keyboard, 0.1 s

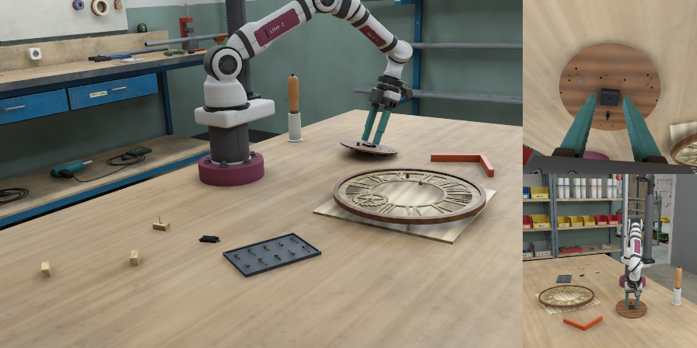R 287 384 1422, -34 92 -17, 44 0 -90, 39. Camera 428, -2 31 95, 100 6 0

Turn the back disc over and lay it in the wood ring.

> f1
